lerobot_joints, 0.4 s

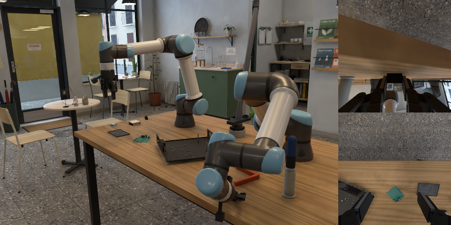R joints -6 15 80 95 90 -6, 673 -354 300, 0 0 -100, 0 -100 0, 85. L joints -20 57 56 57 88 2, 649 484 26, -76 -32 -57, 40 -92 0, 30. Camera 1423 1109 567, -61 -76 -22, -78 63 -3
{"right_j1.pos": -6.3, "right_j2.pos": 15.1, "right_j3.pos": 79.7, "right_j4.pos": 94.8, "right_j5.pos": 90.0, "right_j6.pos": -6.3, "right_grip.pos": 100, "left_j1.pos": -20.2, "left_j2.pos": 56.7, "left_j3.pos": 56.1, "left_j4.pos": 57.3, "left_j5.pos": 87.6, "left_j6.pos": 2.0, "left_grip.pos": 35}

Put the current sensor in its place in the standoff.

{"right_j1.pos": -6.3, "right_j2.pos": 15.1, "right_j3.pos": 79.7, "right_j4.pos": 94.8, "right_j5.pos": 90.0, "right_j6.pos": -6.3, "right_grip.pos": 100, "left_j1.pos": -20.1, "left_j2.pos": 54.7, "left_j3.pos": 57.5, "left_j4.pos": 57.6, "left_j5.pos": 87.3, "left_j6.pos": 1.3, "left_grip.pos": 22}
